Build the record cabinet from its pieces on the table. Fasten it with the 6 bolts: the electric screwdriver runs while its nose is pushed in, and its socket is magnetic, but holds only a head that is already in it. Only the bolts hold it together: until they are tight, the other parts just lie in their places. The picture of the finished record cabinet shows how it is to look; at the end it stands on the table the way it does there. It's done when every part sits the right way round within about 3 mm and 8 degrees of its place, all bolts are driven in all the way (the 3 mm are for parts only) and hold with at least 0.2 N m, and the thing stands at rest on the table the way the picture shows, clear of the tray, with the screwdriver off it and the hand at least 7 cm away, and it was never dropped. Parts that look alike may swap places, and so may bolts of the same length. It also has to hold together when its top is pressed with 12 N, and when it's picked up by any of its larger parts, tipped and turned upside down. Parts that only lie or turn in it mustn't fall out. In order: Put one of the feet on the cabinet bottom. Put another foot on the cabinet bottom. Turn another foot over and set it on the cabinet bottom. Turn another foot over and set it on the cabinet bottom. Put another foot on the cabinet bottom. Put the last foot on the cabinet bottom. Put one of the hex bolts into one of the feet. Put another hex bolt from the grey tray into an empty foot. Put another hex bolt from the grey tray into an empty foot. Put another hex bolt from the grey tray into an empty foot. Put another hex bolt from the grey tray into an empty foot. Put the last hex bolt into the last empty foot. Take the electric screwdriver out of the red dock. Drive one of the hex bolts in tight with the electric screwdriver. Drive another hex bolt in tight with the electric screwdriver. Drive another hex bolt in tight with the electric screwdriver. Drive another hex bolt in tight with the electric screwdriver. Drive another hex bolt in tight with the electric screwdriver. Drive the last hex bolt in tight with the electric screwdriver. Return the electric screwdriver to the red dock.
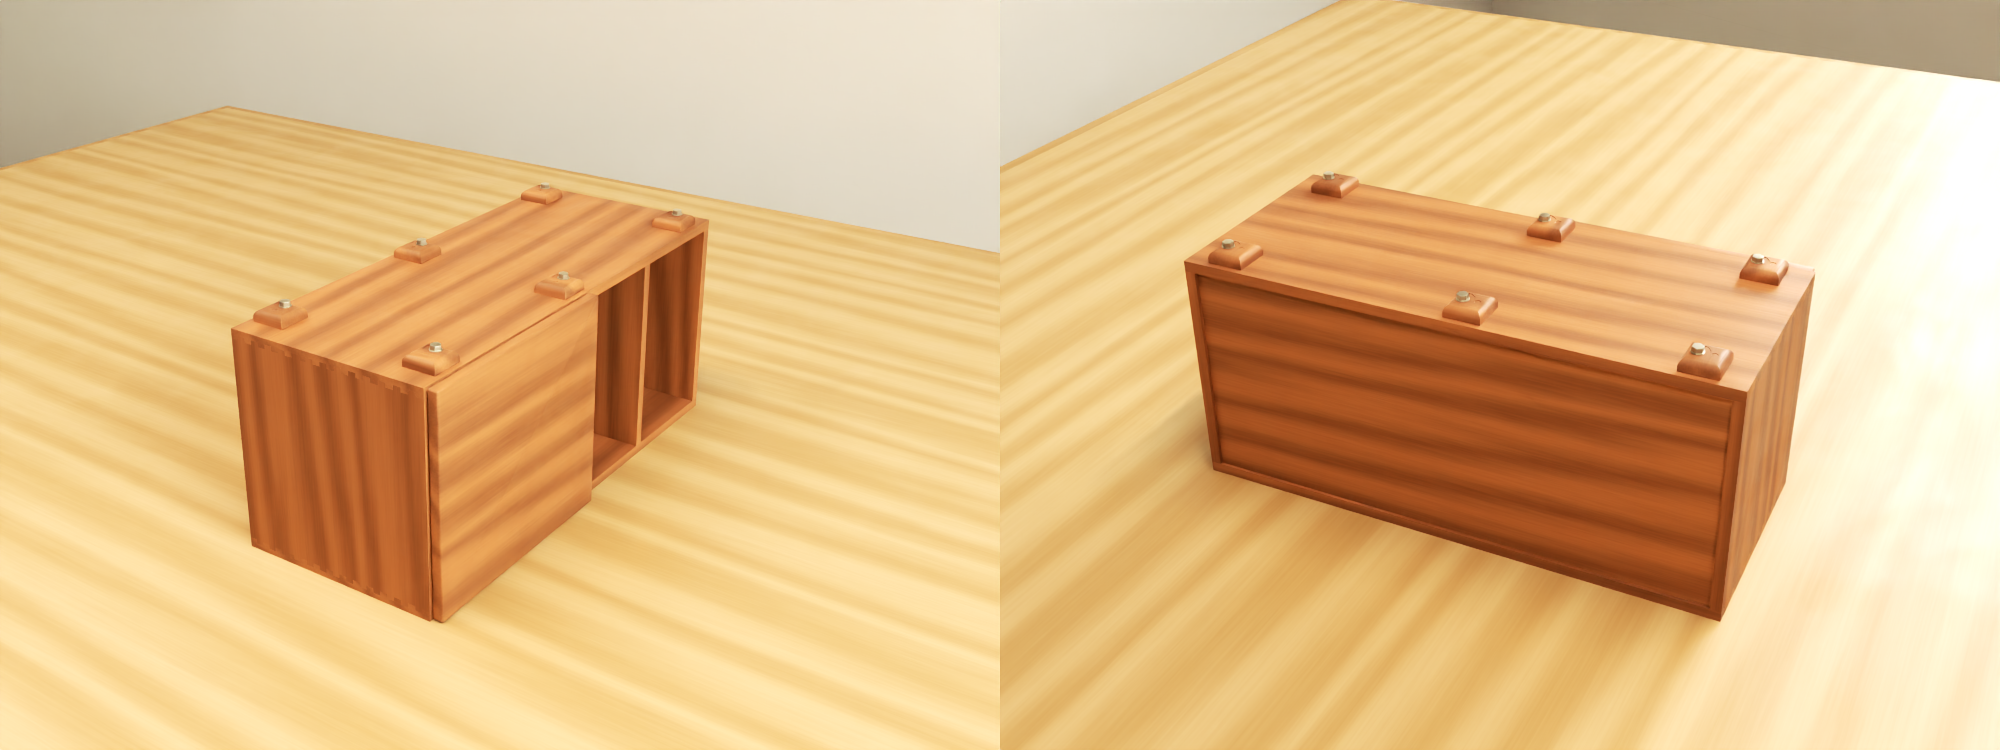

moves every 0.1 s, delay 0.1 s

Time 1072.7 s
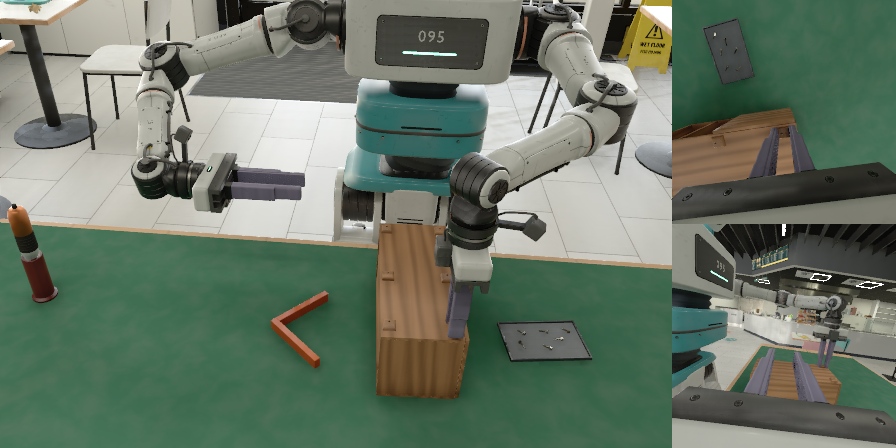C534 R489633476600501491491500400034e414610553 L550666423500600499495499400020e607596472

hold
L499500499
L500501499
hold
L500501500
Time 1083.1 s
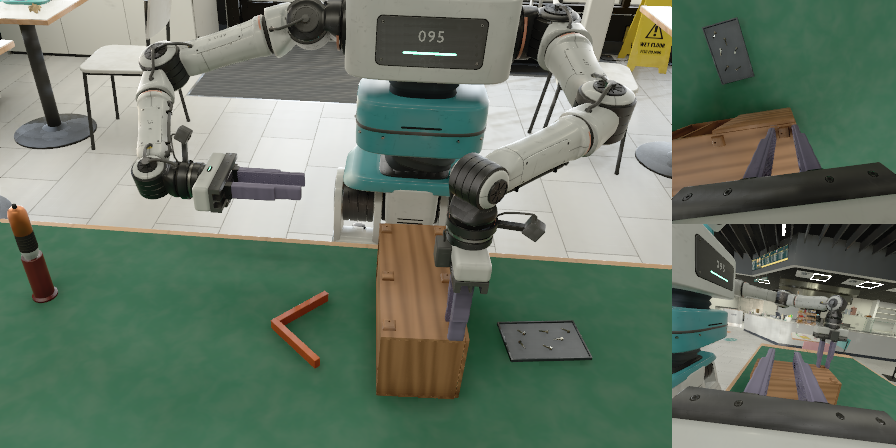C534 R490633476600501491491500400034e414610553 L549666423500600499494499400030e607596472

L500498500
L501494500
L502488501500502500500
L504482503500507500500
L511481506500513500540
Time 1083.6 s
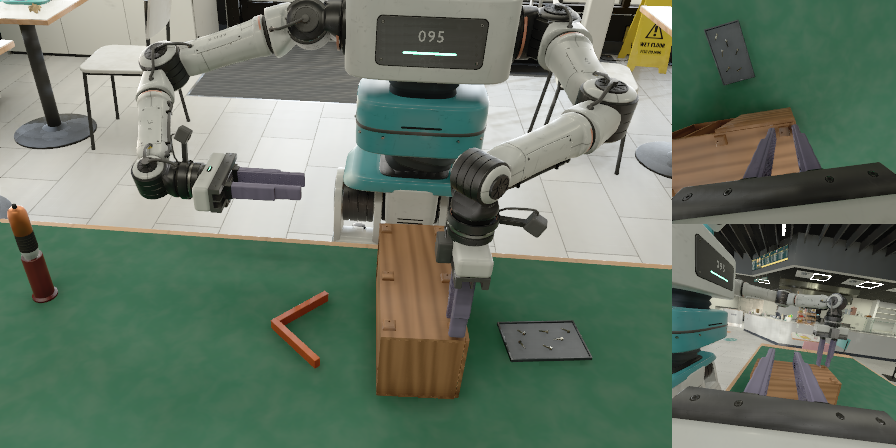C534 R489633476600501491491500400034e414610553 L550663423500600499493499400030e608595472

L523488513500521500540
L532498519501528500540
L537507521501533500540
L538514522501535500540
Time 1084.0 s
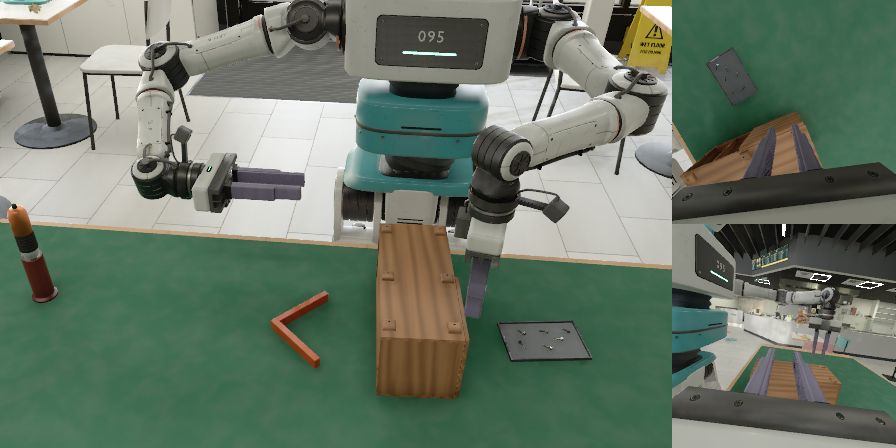C534 R489633476600501491491500400034e414610553 L559658429500600498464499407036e620592472

L538517522501535500540
L538519522501535500540
L537520521501535500500
L537521520501535500500e535503518
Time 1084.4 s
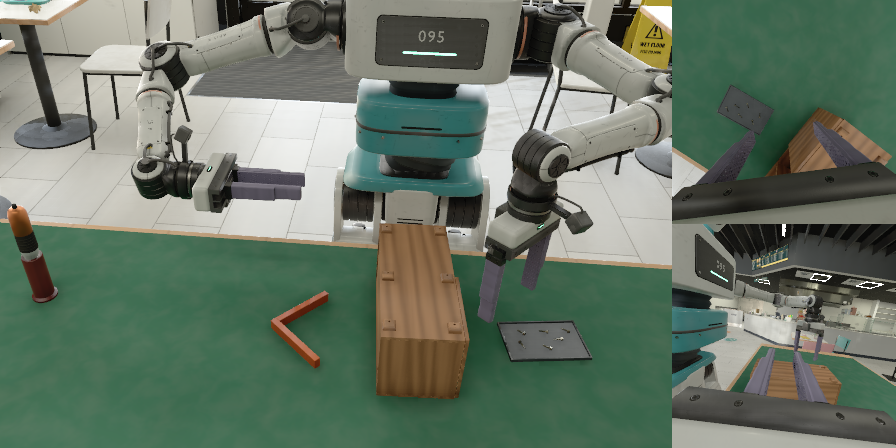C534 R489633476600501491491500400034e414610553 L576665439499600499421498438116e640596478

L536522520500535500500
L534524520500535500500
L530525518501535499500
L525523515501534499500
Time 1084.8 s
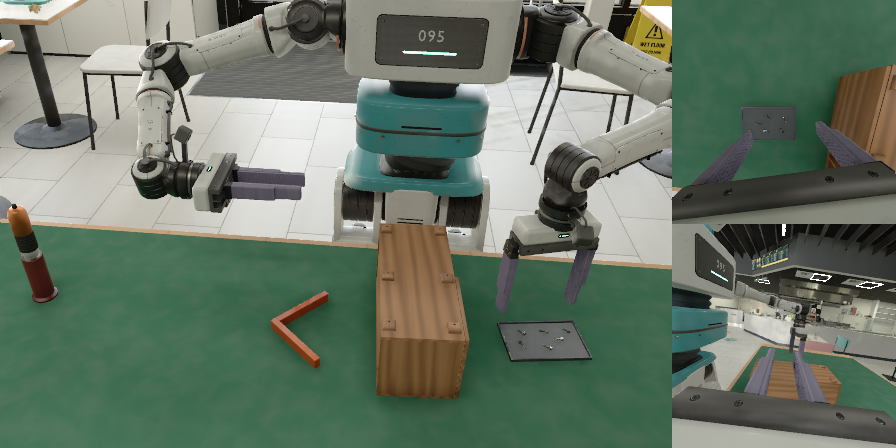C534 R489633476600501491491500400034e414610553 L592675448499600500401498488116e655598487

L519520511500532500500
L513516508500527500500
L508513505500520500500
L504510503500513500500
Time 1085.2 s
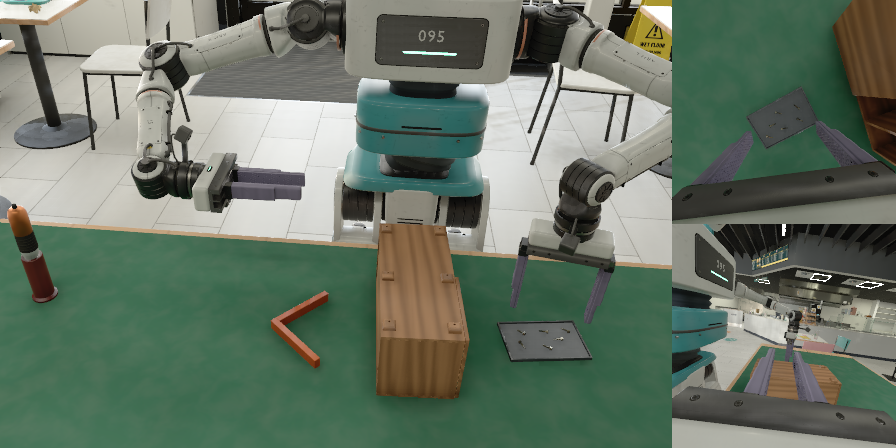C534 R490633476600501491491500400034e414610553 L601684453499600500406499535116e661600493

L502506501
hold
hold
hold
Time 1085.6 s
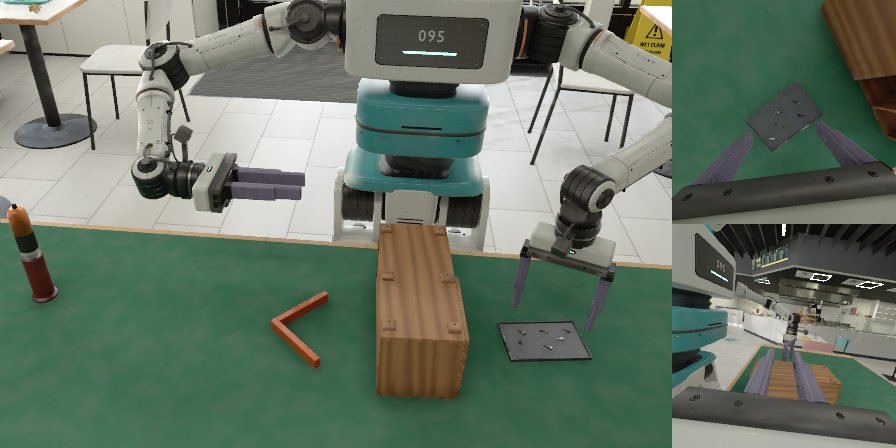C534 R490633476600501491491500400034e414610553 L602686454499600501411499545116e662601494

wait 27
L500500500500500500460
L498500500500497500460
L494502500500492500460
L492503499500485500460
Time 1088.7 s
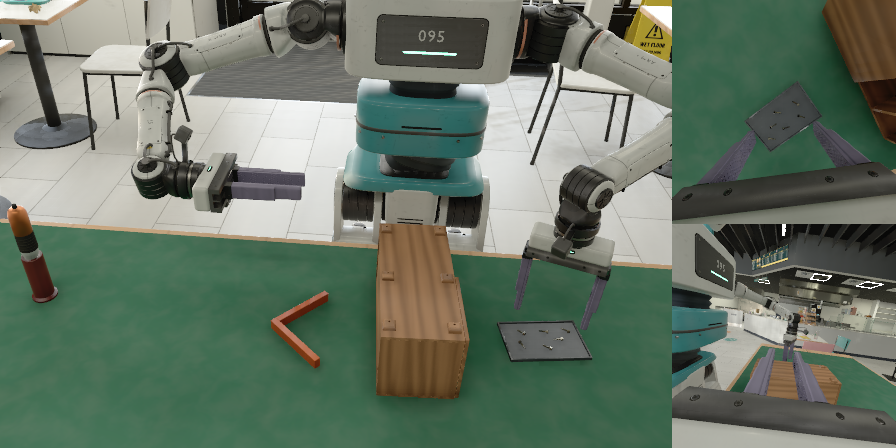C534 R490633476600501491491500400034e414610553 L601686454499600500409499542095e662601493

L492503498500477500460e493501495
L492503498500471500460
L493504499500468500460
L493504500500467500477
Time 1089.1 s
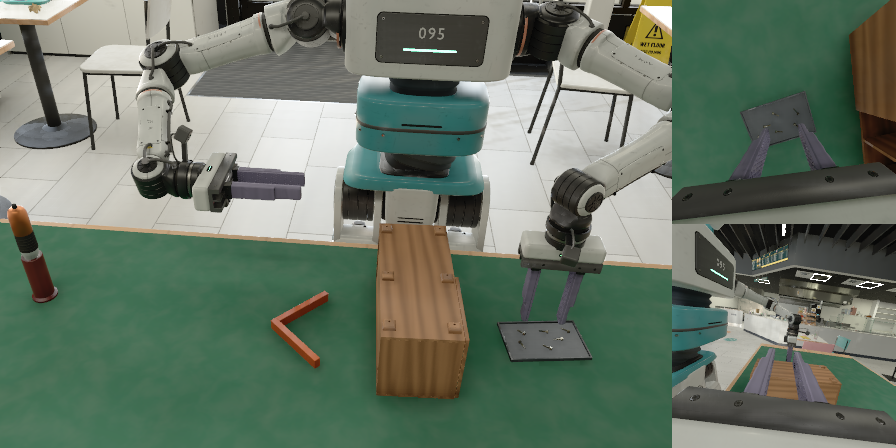C534 R489633476600501491491500400034e414609553 L598688453499600500400499506042e659602491

L492504499500466500500
L493505499500467500500
L494506499500470500500
L495506499500476500500
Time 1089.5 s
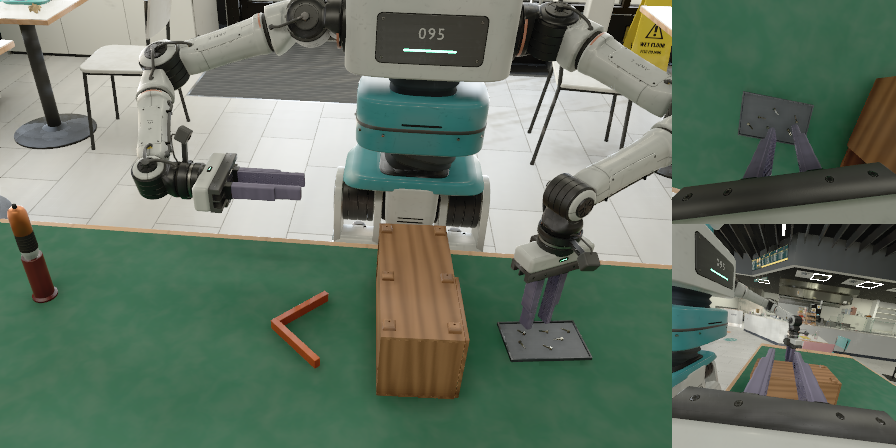C534 R489633476600501491491500400034e414610553 L594690453499600500410499457030e657605490

L497507500500483500500e497502498
L499507500500490500500
L500506500
L501504500
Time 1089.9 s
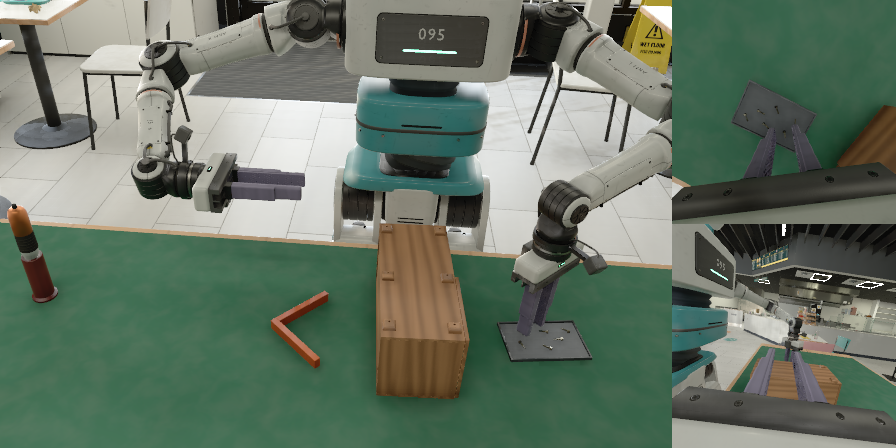C534 R489633476600501491491500400034e414610553 L593693453499600500422499438030e655607489

L500502500
hold
hold
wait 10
L501502500500500500482
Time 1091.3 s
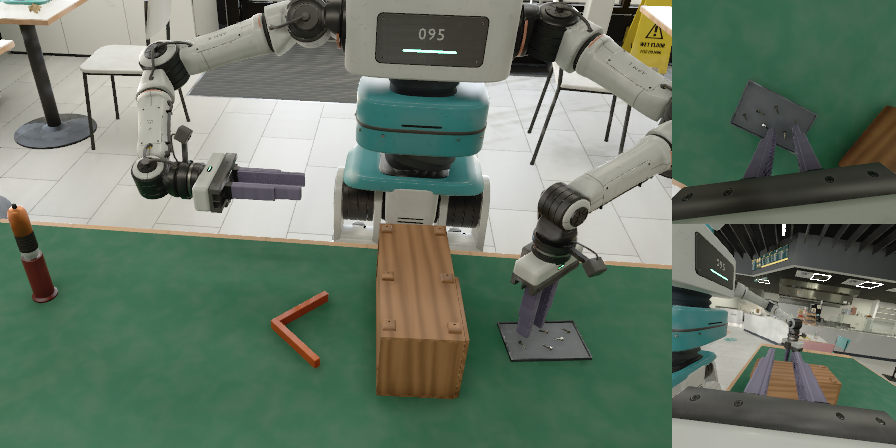C534 R490633476600501491491500400034e414610553 L593694453499600500421499438030e655607489

L501505500
L500507500
L499508501
L500507501
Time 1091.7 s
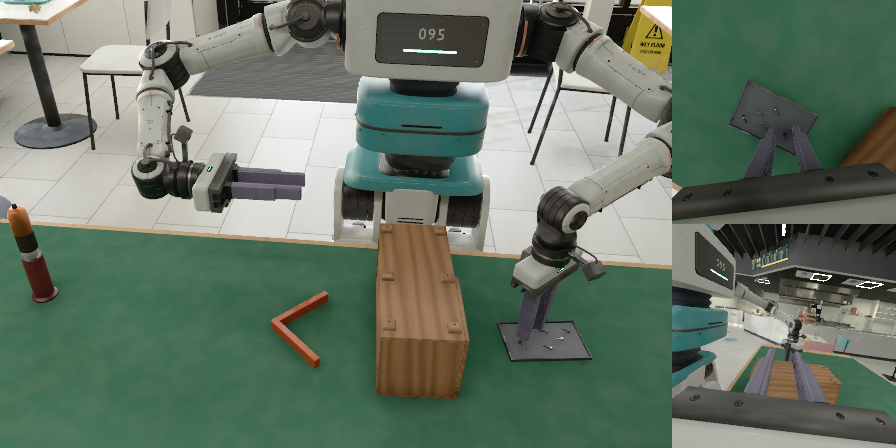C534 R490633476600501491491500400034e414610553 L593696453499600500421499438026e655608489

L501506500
L500504499
L500503499
L500502500
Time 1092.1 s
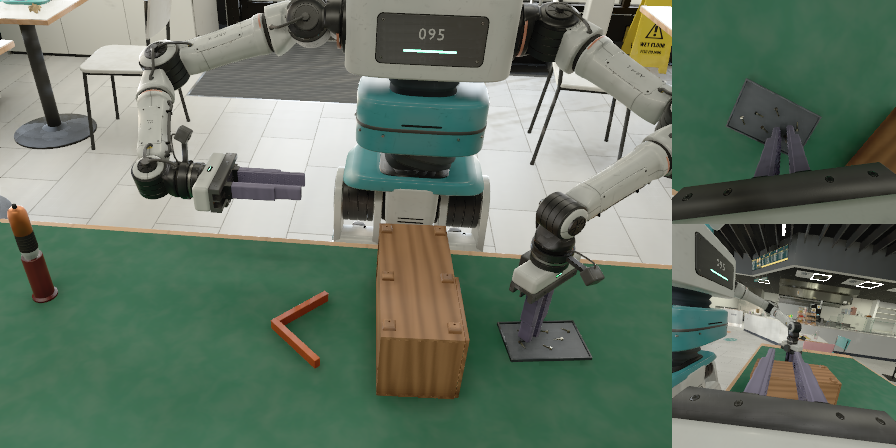C534 R490633476600501491491500400034e414610553 L593698453499600500421499438012e654609490

L500502500
L499503500
L499503501
L500502501
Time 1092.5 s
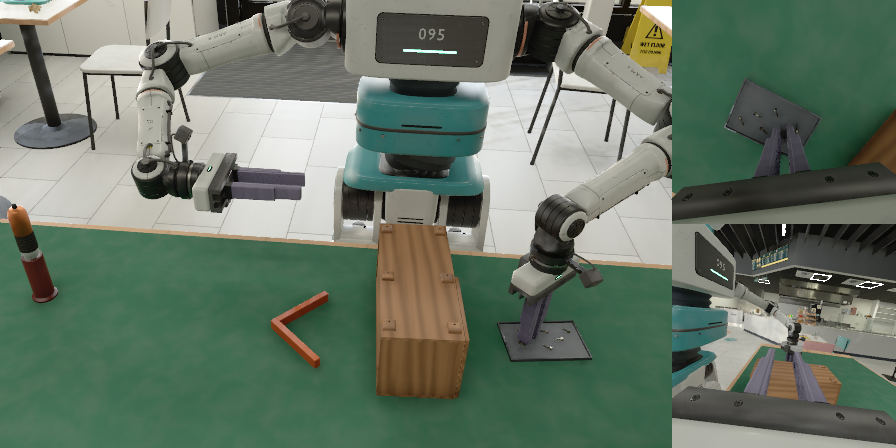C534 R490633476600501491491500400034e414610553 L593699453499600500421499438012e654610489

hold
L500502500500500500488
hold
hold
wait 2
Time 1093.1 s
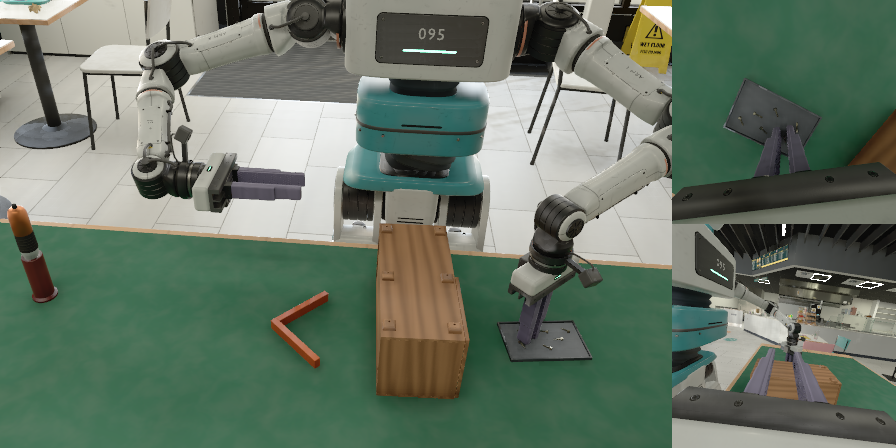C534 R489633476600501491491500400034e414610553 L593699453499600499421499438006e654610490

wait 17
L500500500
L500496500
L500489499499502501500
L499482498496506502500
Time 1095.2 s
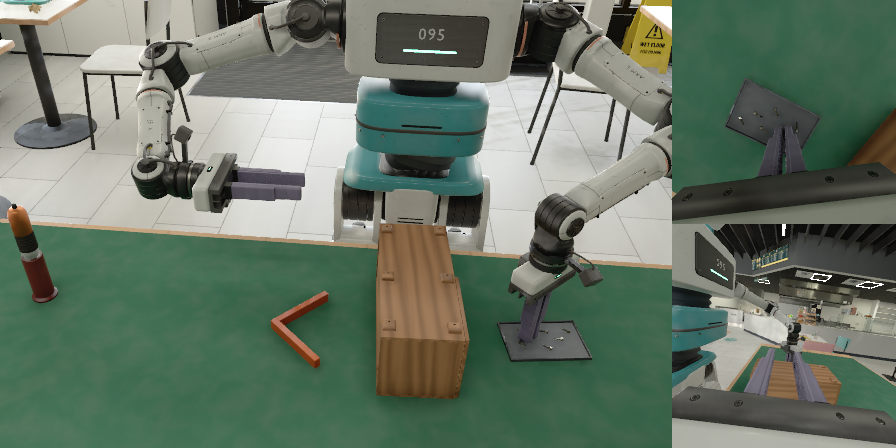C534 R490633476600501491491500400034e414610553 L593698453499600499421499439006e654610490

L494476494493512503500
L487470489490518505500
L479465486487523507500
L472463484485526508500
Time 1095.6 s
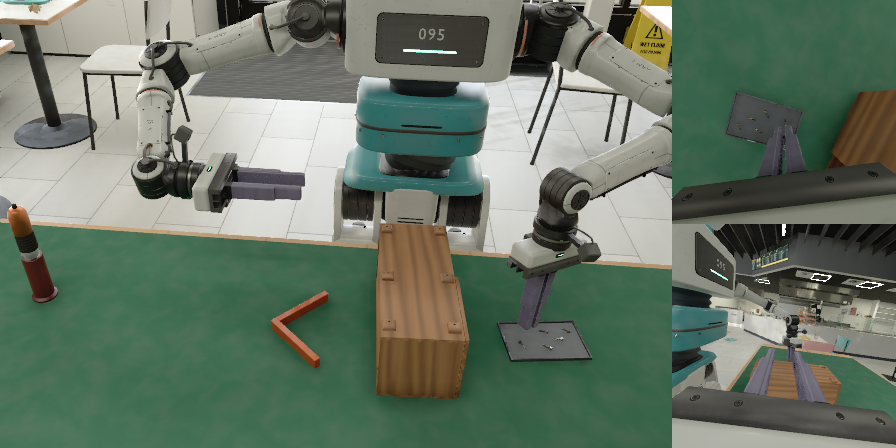C534 R489633476600501491491500400034e414610553 L589687449491599488410487458006e658605491

L468463482484527509500e506487502
L466463481484527509500
L464465482484527509500
L461467482484527509500
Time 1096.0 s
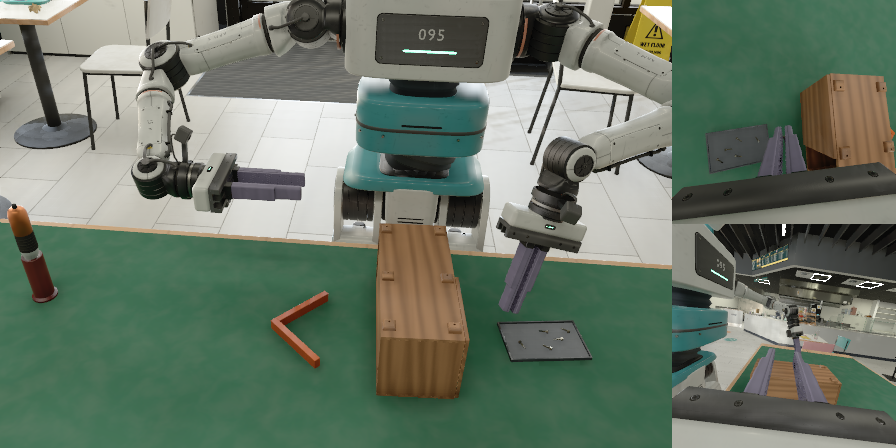C534 R490633476600501491491500400034e414610553 L575671442471592472404471502006e661600492

L459470482484527509500
L456471482484528509500
L455474482484528509500
L455477481484527509500
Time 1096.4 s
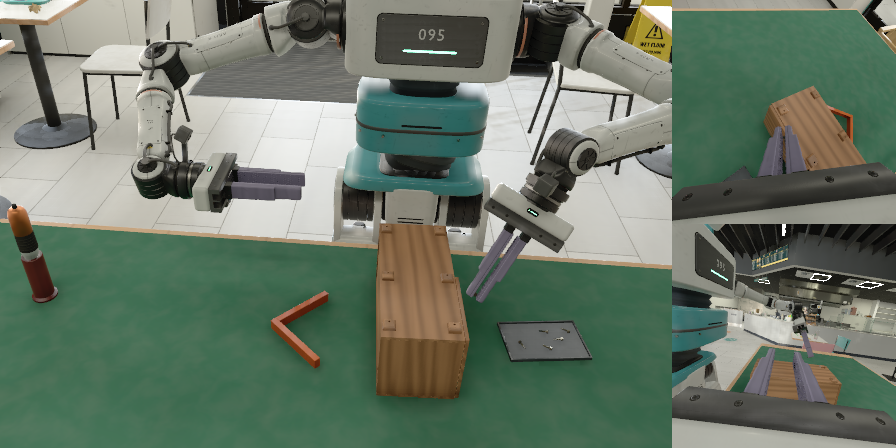C534 R490633476600501491491500400034e414610553 L557658433447579469420465548006e658600490

L454482482483527509500
L453488483483527509500
L458496487483527508500
L466505492483527508500
